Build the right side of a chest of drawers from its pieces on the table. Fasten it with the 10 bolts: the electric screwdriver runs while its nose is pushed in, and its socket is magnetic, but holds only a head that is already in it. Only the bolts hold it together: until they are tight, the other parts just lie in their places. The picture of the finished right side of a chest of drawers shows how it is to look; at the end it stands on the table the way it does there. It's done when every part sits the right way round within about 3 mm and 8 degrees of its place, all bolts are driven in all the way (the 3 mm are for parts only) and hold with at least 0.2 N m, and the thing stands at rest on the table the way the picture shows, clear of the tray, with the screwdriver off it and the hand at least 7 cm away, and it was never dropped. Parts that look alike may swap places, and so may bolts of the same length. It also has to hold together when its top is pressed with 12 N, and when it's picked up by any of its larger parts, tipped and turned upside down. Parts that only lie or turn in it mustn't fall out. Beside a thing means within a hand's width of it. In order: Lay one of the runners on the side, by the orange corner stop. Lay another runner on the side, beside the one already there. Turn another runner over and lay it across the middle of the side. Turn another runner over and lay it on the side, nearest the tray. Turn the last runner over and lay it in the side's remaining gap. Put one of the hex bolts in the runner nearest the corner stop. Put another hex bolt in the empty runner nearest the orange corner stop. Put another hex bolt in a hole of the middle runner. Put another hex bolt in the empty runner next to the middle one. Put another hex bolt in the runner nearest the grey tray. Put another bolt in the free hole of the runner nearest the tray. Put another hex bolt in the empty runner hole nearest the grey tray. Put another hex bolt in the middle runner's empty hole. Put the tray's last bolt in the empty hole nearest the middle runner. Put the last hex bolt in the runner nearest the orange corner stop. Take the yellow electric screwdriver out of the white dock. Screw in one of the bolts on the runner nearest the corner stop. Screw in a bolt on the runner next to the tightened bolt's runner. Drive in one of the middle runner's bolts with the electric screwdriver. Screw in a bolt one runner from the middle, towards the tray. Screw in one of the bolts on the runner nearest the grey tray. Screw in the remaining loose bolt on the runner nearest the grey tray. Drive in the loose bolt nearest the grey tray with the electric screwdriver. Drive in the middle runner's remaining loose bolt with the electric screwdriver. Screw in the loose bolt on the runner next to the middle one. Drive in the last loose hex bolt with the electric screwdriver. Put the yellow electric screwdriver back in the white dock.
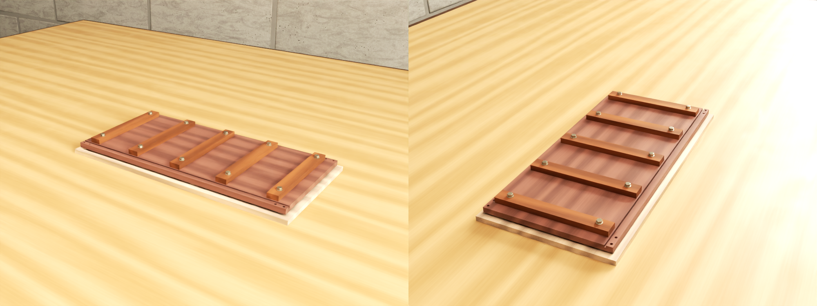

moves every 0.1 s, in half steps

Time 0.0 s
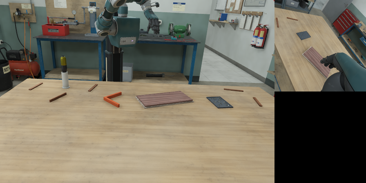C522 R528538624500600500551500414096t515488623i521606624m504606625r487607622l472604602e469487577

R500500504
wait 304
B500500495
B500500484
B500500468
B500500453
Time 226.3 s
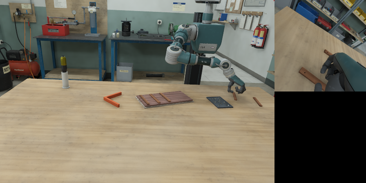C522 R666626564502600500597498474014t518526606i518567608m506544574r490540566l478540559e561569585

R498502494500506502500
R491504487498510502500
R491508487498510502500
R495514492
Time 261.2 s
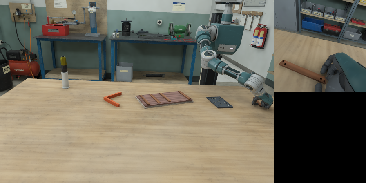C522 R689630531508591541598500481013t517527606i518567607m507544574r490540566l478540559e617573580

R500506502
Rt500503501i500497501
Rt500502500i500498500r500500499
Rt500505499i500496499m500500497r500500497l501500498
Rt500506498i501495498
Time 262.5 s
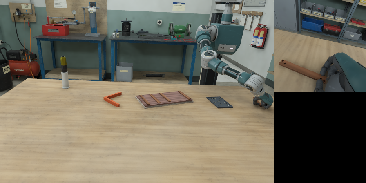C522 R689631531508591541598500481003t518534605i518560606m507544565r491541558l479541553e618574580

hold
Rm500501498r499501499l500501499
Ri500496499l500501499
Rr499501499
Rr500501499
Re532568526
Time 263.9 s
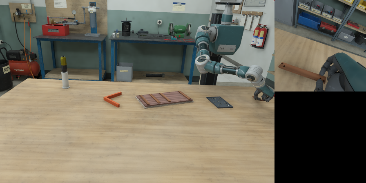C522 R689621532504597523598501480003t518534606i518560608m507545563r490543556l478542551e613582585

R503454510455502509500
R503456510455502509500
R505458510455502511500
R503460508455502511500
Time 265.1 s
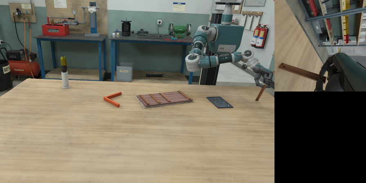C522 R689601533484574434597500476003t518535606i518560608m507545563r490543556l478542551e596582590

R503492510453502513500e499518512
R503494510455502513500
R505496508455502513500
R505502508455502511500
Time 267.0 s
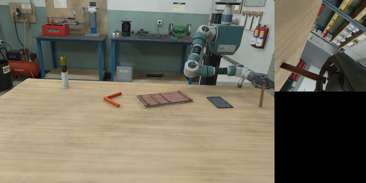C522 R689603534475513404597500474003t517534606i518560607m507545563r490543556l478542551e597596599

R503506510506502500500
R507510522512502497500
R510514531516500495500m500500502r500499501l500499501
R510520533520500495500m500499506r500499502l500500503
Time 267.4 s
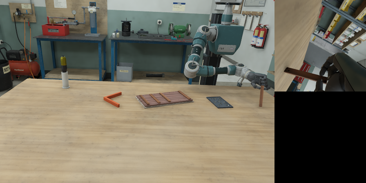C522 R690606538474522406596500474004t518534606i519560607m507545564r490542556l478541551e598597600

R510522533522500495500m500498507r500500505l500499503
R512524533522500495500m500499507r500499504l501498506
R512528531522500495500m500500506r500499507l500499504
R510530529522500495500
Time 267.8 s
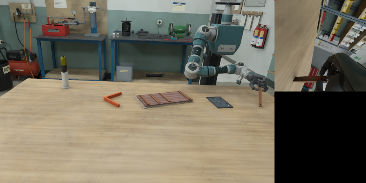C522 R692612545476537410596500474004t518533606i519561607m507543572r490541563l478540557e599599602

R508532526522500495500r500499504l500500502e500504504
R508532524522500493500r500500502
R507536520522500493500
R505538518522500495500r500500501l501500501
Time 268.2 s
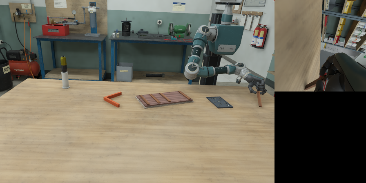C522 R693619549478551417596500474004t518533606i519561607m507544574r490541566l478540559e599600603

R503540514522500495500
R503538512522500495500l500499501
R503536510520500495500
R503532508518500495500t500498500i499502500
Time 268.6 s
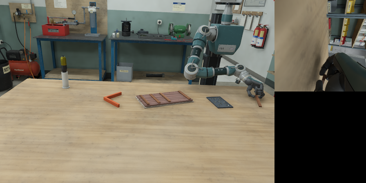C522 R694627552480563425596500474004t518533606i519561608m507544574r490540566l478539560e599602605

R502522504512500497500t500494502i499506500
R502510502t500494501
Rt500494502i499506501
Rt501495501i499504501
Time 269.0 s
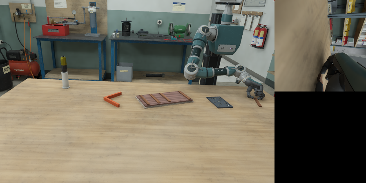C522 R694629552481566428597500474011t516529606i518565607m507544574r490540566l478539560e599602605

Rt501496501
Rt502496501i499503502
Ri499503502
hold
Rt502498501i499503502
Rt502498500i500502501
Rt501502500i500498500r500500499l501500499
Rt501505499i501495499m500500497r500500497l501500497
Ri501495498
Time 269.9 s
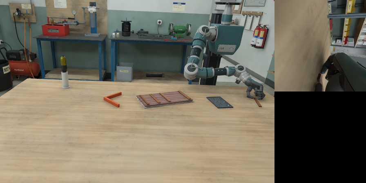C522 R694629552481566428597500474012t517527606i517566607m507544573r490540565l479539559e599602605

Rt501505499m500500497r500500497
Rt501502500i500498500m500500497r500500497l501501497
Rt501500500i500501501m500500497
Rt501499501m500500497r500500497
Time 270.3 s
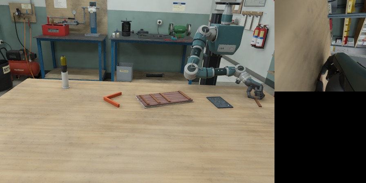C522 R694629552481566428597500474007t517531605i518563606m507544569r490540562l479539556e599602605

Rt501498501i500502501r500501498l500501499
Rr500501500l499500500
Ri499503501m500500502l500500501
Rt500497501r500500502l500500502
Ri499503502m500500503r500500502l500500502
Rm500500502r500500502l500500502
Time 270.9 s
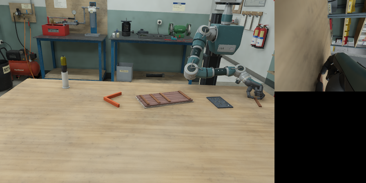C522 R694629552481566428597500474009t516529605i518564606m507544570r490541562l479540556e599602605

R500494500504500500500m500500502r500500502
R500476496510500499500t501499501m500500502l501499502
R499458486520500495500
R499448478533500490500t501499500i500501500m500500503r500500502l500500502e493452458
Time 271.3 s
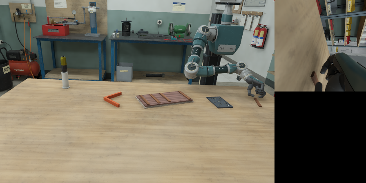C522 R694624550482574435597500474012t517528606i517566608m507544572r490541564l479539558e599599602

R494452472545500487500t500498500i500501500l500500502
R492462470551500487500i500501500
R492476470553498484500i500501500r500499501
R492488470553500484500
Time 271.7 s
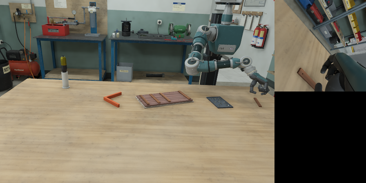C522 R692618545491593464597500474014t517527606i517567608m507544574r490540566l479539560e597589594

R492502470553500484500
R494516474551500485500
R497528480541500487500
R497534488525500490500
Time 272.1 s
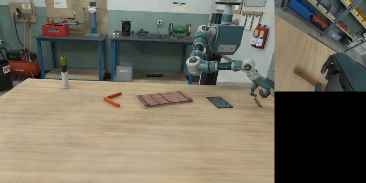C522 R691622541499600495597499474014t517526606i517567608m507544574r491540566l479539560e600587592

R498530496514500495500
R500518500
hold
hold
hold
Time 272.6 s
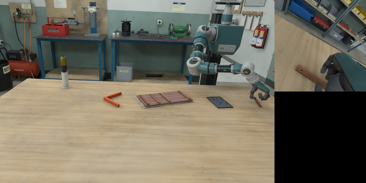C522 R691626541501600499597499474014t517526606i517567608m507544574r491540566l479539560e601588592

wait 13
R500502500
R500508498
R500512498
R502512502500500498500
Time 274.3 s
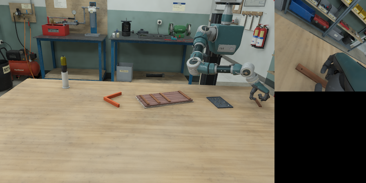C522 R690627540501600499597499474014t517526606i517567608m507544574r491540566l479539560e601589592

R502510502
R500510502
hold
hold
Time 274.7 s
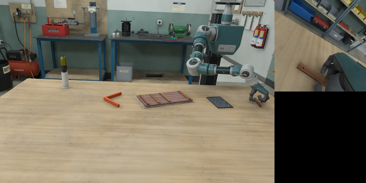C522 R690629540502600499597498474014t517526606i517567608m507544574r491540566l479539560e601590593

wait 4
R502502502
R502504502
R502506502
R502506502
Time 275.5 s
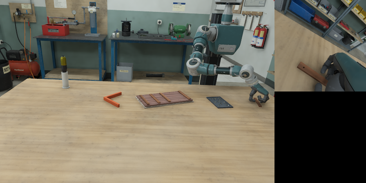C522 R690630540502600499596498474014t517526606i517567608m507544574r491540566l479539560e601590593

R500506502
R500506502i500499500
hold
Rt500503499i500497499m500500499r500501499l500500499
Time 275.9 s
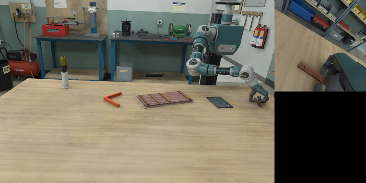C522 R690630540502600499596498474014t517527606i517567607m507544574r491540566l479539560e601590594

R502506502t501505499i501495499m500500497r500500497l500500497
Rt501506499l501500497
R502504502i501496499m500500497r500500497
Rt500503500i500497499m500500497r500500497l501501497
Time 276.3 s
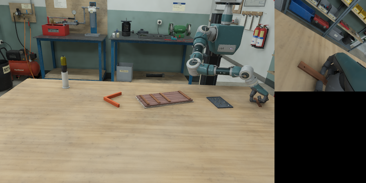C522 R691631540502600499596498474006t518532605i518562606m507544571r491540563l479539557e601590594

R500504502t500503500m500500497
Ri500498500m500500497r499500497
R502504502t500503500i500497500m500500497r499500497l500500498
R502506502m500500497l500500498
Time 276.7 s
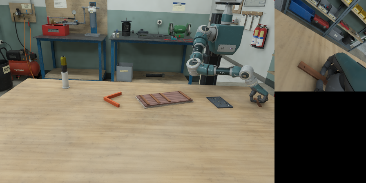C522 R690631540502600499596498474003t518534604i518561606m507544567r490540560l479540554e601590594

Rt500503500i500496500m500500497r500501497l500500498
R500506502t500504499m500500497l500501498
Rm500501498
R500506502i501496499m500501498r500501499
Rr500502499l500501499
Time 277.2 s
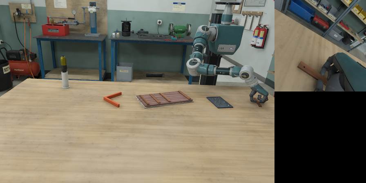C522 R691631540502600499596498474003t518534605i519560606m507545563r490542556l478541551e601590594

hold
hold
Rt500504499e517528515
hold
hold
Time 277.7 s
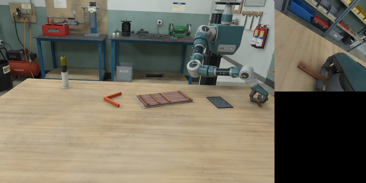C522 R691631540502600499596497474003t518534605i519560607m507545563r490543556l478542551e603594595

R500506502500500502500
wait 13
R498502502
R486486505500498502500
R466468504500496500500
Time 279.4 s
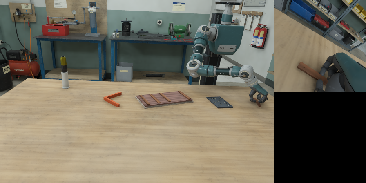C522 R689629540501600499597498474003t518534605i519560607m507545563r490543556l478542551e602593595

R436454504500492500500t501505498i501495498
R410454506500488500500
R396460503500486500500i500495498
R392468501500484500500
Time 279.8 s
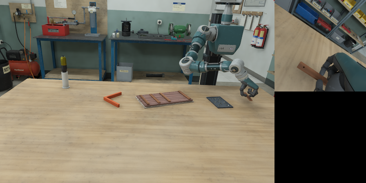C522 R670621541502600499598498482003t518534606i518560607m507545563r490543556l478542551e590589598

R390474503500484500500
R388478508500484500500
R388482508500486502500
R388484506502486502500
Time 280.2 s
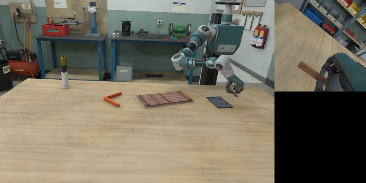C522 R648617541502600499600498493003t518534606i518560607m507545563r490543556l478542551e577585604

R388488506502484500500
R388490506502484500500
R390494505500484500500t500505498
R390494505500486502500
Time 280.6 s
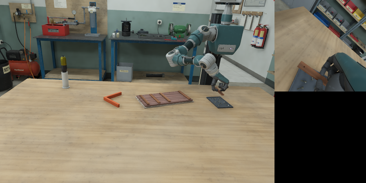C522 R625615542503600499600497504003t518534606i518560607m507545563r490543556l478542551e568580610

R390494507500486502500
R390492507500484502500e471472518
R390496507500484500500
R390500507500484500500
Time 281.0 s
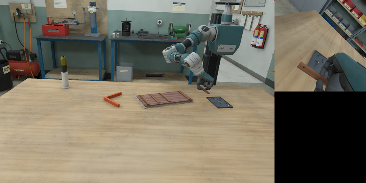C522 R602614543503600499599497514003t518534606i518560607m507545563r490543556l478542551e562575614

R388504508500484500500
R388506506500484502500
R390510501500486502500
R394516503500486502500
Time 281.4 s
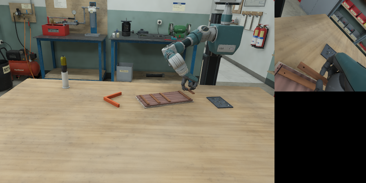C522 R582615544503600500597497524003t518534606i518560607m507545563r490543556l478542551e561572614

R400524503500486502500
R410532506500486502500
R438536506500490502500
R464532504
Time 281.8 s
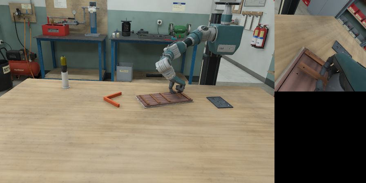C522 R563622544504600500595496532003t518534606i518560607m507545563r490543556l478542551e563570609

R488520503
hold
hold
hold
hold
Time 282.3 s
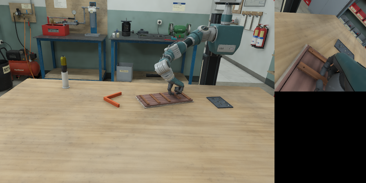C522 R562624544503600500595497532003t518534606i518560607m507545563r490543556l478542551e564570608

hold
hold
hold
Ri501495497
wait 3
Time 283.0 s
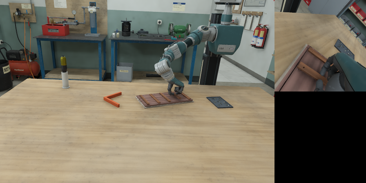C522 R562624544503600500595497532003t518534606i518560607m507545563r490543556l478542551e564570608

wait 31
R502500502502498502500
hold
R502500502502498502500
R500498502
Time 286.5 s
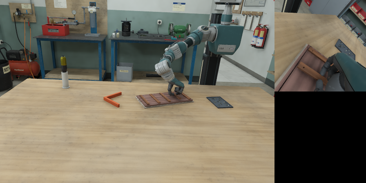C522 R562625544502600501594498533003t518534606i518560607m507545563r490543556l478542551e565570607

R500498502502498500500
R502498502
R502500502502500502500
R502500504502500502500
